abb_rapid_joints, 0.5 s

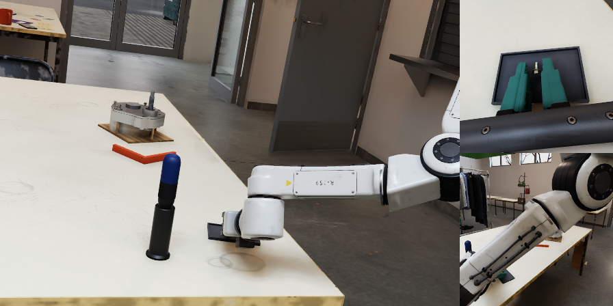R joints -55 50 103 81 62 58 91, 765 -116 21, -12 -87 -47, -99 13 0, 18. Torso joints 497. Base. Camera 1249 1092 553, -33 -90 -27, -94 29 17
MoveAbsJ [-55.1,50.3,102.7,81.1,62.4,57.7,91.2], vmax, fine, tool0;
g_MoveTo 17.8;
Set_torso [497.1];
Set_base [0.0,0.0,0.0];

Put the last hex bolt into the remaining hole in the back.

MoveAbsJ [-55.0,50.4,102.9,81.7,62.7,57.1,90.7], vmax, fine, tool0;
